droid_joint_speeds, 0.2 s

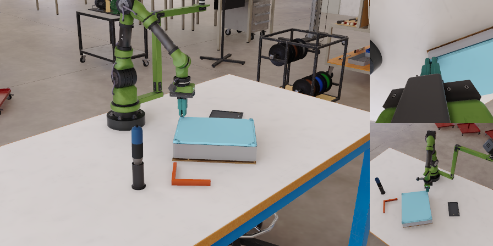R joints 10 3 32 135 -14 49 -110, 255 100 98, 1 1 -100, 87 50 2, 5. Camera 1523 -1155 803, -65 65 -39, 71 71 0

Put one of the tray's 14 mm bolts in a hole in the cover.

[0.00, 0.00, 0.00, 0.00, 0.00, 0.00, 0.00, 0.86]
